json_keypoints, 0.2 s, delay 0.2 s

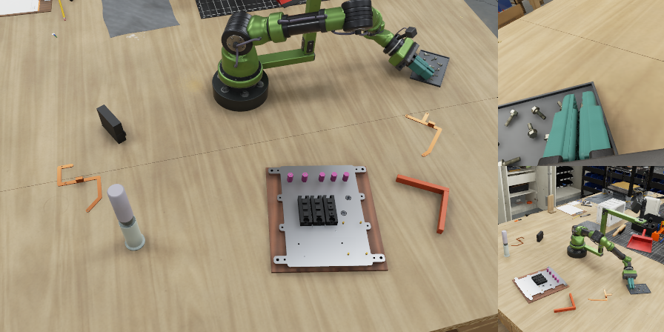R 82 580 22, 65 65 -40, 71 -71 0, 7. Camera 1047 -240 1033, -59 15 -79, 24 97 0
{"arm": {"points": [4.0, 501.9, 70.7, 72.3, 588.9, 22.3, 91.1, 570.1, 22.2]}}

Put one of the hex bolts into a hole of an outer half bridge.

{"arm": {"points": [7.9, 498.8, 84.1, 77.9, 582.8, 33.6, 92.0, 568.6, 33.6]}}
